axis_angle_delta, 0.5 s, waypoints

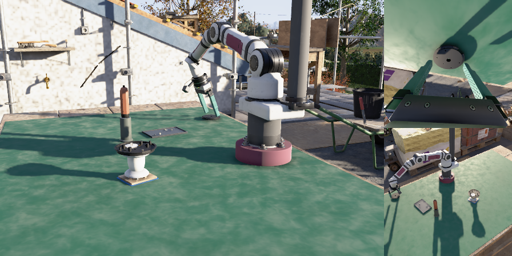R -63 -560 32, -37 -6 -93, 17 -98 -1, 80. Camera 615 1044 391, -33 -91 -24, -94 34 -1

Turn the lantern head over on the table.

position: 0.0 -0.1 -0.8; rotation: -0.92 -0.07 0.39 0.2
